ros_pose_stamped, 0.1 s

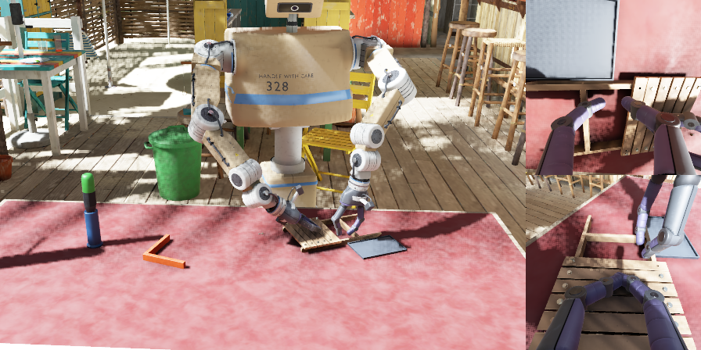R 392 0 35, -15 80 -58, 98 18 0, 0, tips 0 6 140, 0 7 147. L 431 82 34, -3 -19 -98, 28 -94 17, 22, tips 0 20 146, 0 -19 146. Base. Camera 1882 -447 828, -91 17 -37, 18 98 0
right_pose: {position: {x: 0.3919, y: 0.0001, z: 0.0347}, orientation: {x: -0.568, y: -0.682, z: -0.293, w: 0.355}}
right_gripper: {position: 0.0000}
right_thumb: {thumb_x: 0.0000, thumb_y: 0.0056, thumb_z: 0.1397}
right_index: {index_x: 0.0000, index_y: 0.0072, index_z: 0.1466}
left_pose: {position: {x: 0.4312, y: 0.0815, z: 0.0336}, orientation: {x: 0.986, y: 0.138, z: -0.030, w: 0.092}}
left_gripper: {position: 0.0217}
left_thumb: {thumb_x: 0.0000, thumb_y: 0.0195, thumb_z: 0.1458}
left_index: {index_x: 0.0000, index_y: -0.0188, index_z: 0.1463}
base: {forward: 0.0000, left: 0.0000, turn_left: 0.000}

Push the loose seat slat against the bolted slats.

right_pose: {position: {x: 0.3916, y: 0.0000, z: 0.0333}, orientation: {x: -0.569, y: -0.683, z: -0.291, w: 0.354}}
right_thumb: {thumb_x: 0.0000, thumb_y: 0.0184, thumb_z: 0.1320}
right_index: {index_x: 0.0000, index_y: -0.0278, index_z: 0.1231}
left_gripper: {position: 0.0219}
left_index: {index_x: 0.0000, index_y: -0.0191, index_z: 0.1464}
